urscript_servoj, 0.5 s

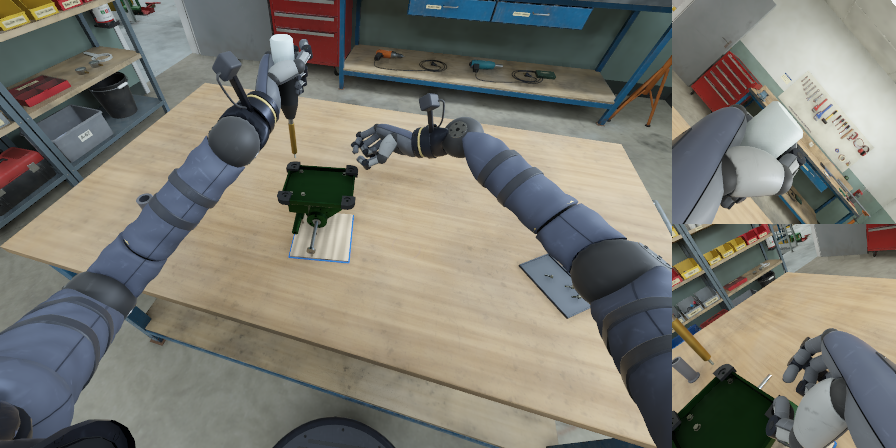R joints 65 20 -61 62 108 -46 13, 660 34 227, -31 78 -54, 93 38 1, 6, tips 18 32 106, 18 63 108, 6 43 74, -10 40 66, -21 39 60. L joints 42 31 -33 106 -2 -34 131, 678 112 424, 60 -80 8, -78 -60 -16, 0, tips 36 -63 103, 19 -34 73, 5 -33 73, -9 -28 69, -21 -27 68. Torso joints 690. Base. Head 7 50. Camera 127 10 637, 64 8 -77, 12 -99 0
servoj([1.1329, 0.3570, -1.0725, 1.0763, 1.8873, -0.7967, 0.2314]) # right
rq_move(238) # right
set_thumb([0.018, 0.032, 0.106]) # right
set_index([0.018, 0.063, 0.108]) # right
set_middle([0.006, 0.043, 0.074]) # right
set_ring([-0.010, 0.040, 0.066]) # right
set_little([-0.021, 0.039, 0.060]) # right
servoj([0.7378, 0.5353, -0.5825, 1.8568, -0.0425, -0.5975, 2.2861]) # left
rq_move(255) # left
set_thumb([0.036, -0.063, 0.103]) # left
set_index([0.019, -0.034, 0.073]) # left
set_middle([0.005, -0.033, 0.073]) # left
set_ring([-0.009, -0.028, 0.069]) # left
set_little([-0.021, -0.027, 0.068]) # left
set_torso([0.690])
set_base([0.000, 0.000, 0.0000])
set_head([0.1227, 0.8732])

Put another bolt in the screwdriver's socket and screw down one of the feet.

servoj([1.2864, 0.1571, -1.1164, 0.7452, 1.8178, -0.9025, 0.1302]) # right
set_thumb([0.018, 0.031, 0.106]) # right
set_ring([-0.010, 0.041, 0.066]) # right
servoj([0.6910, 0.5321, -0.5645, 1.8249, -0.0619, -0.5364, 2.2857]) # left
set_thumb([0.034, -0.074, 0.096]) # left
set_index([0.021, -0.044, 0.053]) # left
set_middle([0.004, -0.044, 0.050]) # left
set_ring([-0.011, -0.041, 0.049]) # left
set_little([-0.022, -0.040, 0.047]) # left
set_base([0.000, 0.000, 0.0001])
